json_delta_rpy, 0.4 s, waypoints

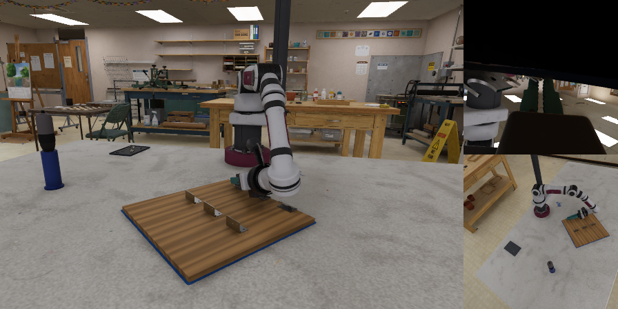R 299 18 31, -78 -53 -33, 58 -82 -5, 6. Camera 1015 151 295, -95 -20 -26, -21 98 2

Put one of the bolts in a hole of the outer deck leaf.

{"arm": {"position": {"x": 0.0, "y": 0.0, "z": -1.0}, "grip": 0.14}}
